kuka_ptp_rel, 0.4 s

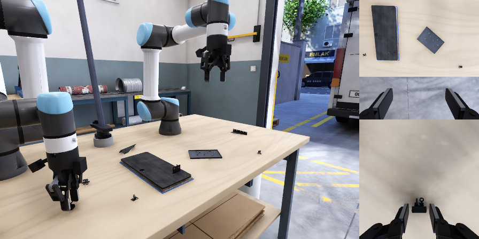R joints -1 9 133 142 89 -45, 473 -290 35, 1 2 -100, -70 72 1, 37. L joints 7 5 83 88 90 7, 571 226 361, 0 0 -100, 0 100 0, 85. Camera 1067 -408 379, -72 66 -22, 67 74 0

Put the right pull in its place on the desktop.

R: PTP_REL {A1 -0.18, A2 0.06, A3 -0.26, A4 -0.65, A5 -0.27, A6 -0.17}
R: GRIP(1.4)
